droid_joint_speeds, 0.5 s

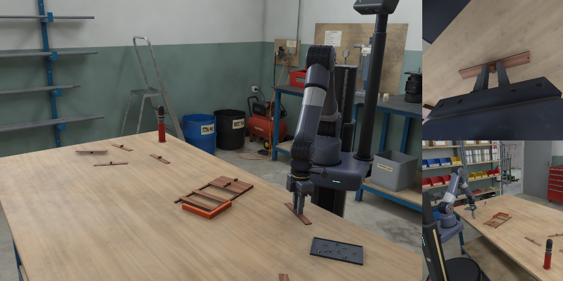R joints -2 43 103 0 34 -134, 450 11 19, -1 0 -100, 70 71 0, 21. Torso joints 455. Base. Camera 1669 334 660, -83 -47 -30, -49 87 0

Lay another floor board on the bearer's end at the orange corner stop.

[0.00, 0.01, -0.01, 0.00, 0.00, 0.01, 0.89, 0.000, 0.000, 0.000, 0.000]
